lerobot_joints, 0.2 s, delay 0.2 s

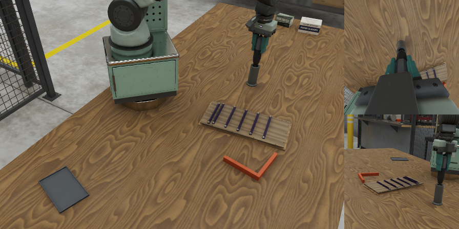R joints -66 47 32 97 -34 43 -14, 16 489 176, -1 3 -100, 79 61 1, 30. Camera 1068 -148 809, -74 19 -65, 24 97 1
{"j1.pos": -65.6, "j2.pos": 47.2, "j3.pos": 32.3, "j4.pos": 97.5, "j5.pos": -33.6, "j6.pos": 43.3, "j7.pos": -14.1, "grip.pos": 32}

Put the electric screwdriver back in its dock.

{"j1.pos": -66.3, "j2.pos": 48.7, "j3.pos": 31.3, "j4.pos": 97.5, "j5.pos": -34.5, "j6.pos": 41.8, "j7.pos": -13.5, "grip.pos": 0}
